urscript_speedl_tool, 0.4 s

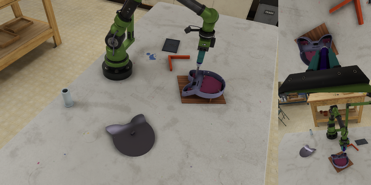R 313 651 907, 1 100 0, 29 -1 96, 28. Camera 811, 1 70 71, 100 -1 0

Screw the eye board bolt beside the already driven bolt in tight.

speedl(in_tool([-0.053, 0.028, 0.003, 0.22, 0.42, 0.00]), a=5)
rq_move(255)
